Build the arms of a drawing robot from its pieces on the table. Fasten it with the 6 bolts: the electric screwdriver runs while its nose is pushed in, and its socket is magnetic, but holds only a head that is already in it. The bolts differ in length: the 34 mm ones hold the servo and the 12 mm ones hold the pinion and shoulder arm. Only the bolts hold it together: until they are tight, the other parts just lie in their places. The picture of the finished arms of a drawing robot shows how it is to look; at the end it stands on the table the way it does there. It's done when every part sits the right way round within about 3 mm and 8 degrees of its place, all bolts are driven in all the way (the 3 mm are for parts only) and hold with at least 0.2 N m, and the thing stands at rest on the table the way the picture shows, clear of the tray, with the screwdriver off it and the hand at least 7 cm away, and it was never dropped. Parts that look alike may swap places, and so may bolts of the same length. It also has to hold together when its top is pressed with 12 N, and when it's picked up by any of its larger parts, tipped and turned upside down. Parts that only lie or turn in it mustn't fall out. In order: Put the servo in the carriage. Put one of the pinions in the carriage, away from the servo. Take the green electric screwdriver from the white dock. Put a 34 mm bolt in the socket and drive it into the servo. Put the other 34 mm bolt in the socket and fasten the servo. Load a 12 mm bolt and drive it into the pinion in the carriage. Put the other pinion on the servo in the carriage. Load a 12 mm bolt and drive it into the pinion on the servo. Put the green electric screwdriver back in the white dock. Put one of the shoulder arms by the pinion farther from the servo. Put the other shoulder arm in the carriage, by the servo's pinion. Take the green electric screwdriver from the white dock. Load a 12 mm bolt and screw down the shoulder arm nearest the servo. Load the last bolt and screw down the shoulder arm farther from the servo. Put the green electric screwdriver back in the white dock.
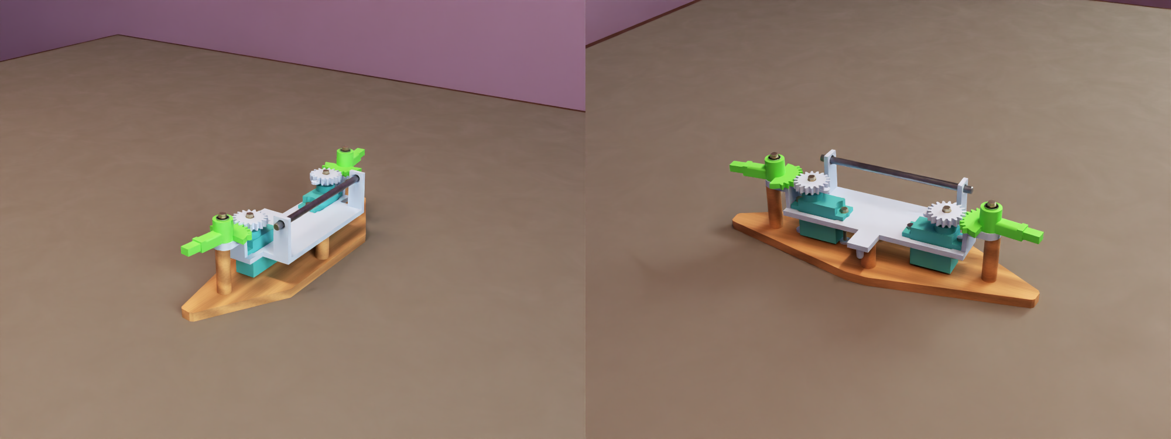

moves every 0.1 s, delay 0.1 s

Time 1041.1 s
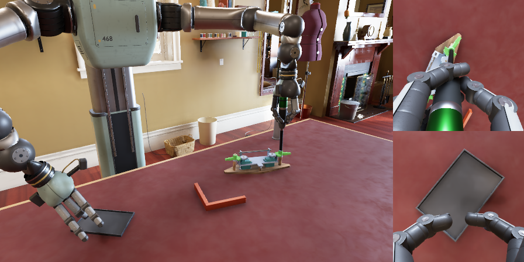C520 R423613393542586528555500416015t500483629i523602629m500516631r477603629e338511408 L581576471503600498554497416022t500508644i523505640m500468648r477503642e560491541

L501506506t500474483
Lm500536491r500501499
Lm500537490r500499500
L498502503
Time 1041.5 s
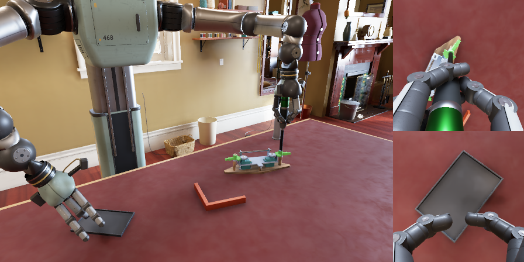C520 R423613394542586528555500416015t500483629i523602629m500516631r477603629e338511408 L581576472504600497555496416022t500507643i523505640m500467649r477504640e560493543

L499497504e500494497
L501497506499501502500
L502499509496500503500e501494511
L505499513492500505500
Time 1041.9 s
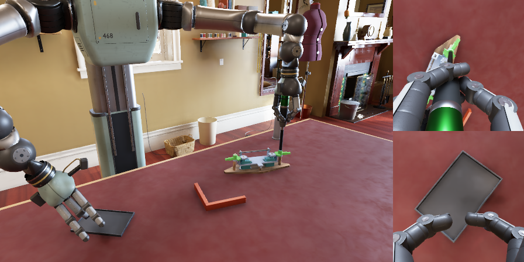C520 R423613394542586528555500416015t500483629i523602629m500516631r477603629e339511408 L582575474501600493554494416022t500507643i523505640m500467649r477503640e560490546

L507500518488500506500e498496535
L508502521485500507500
L509504522484500508500
L508504520485500508500
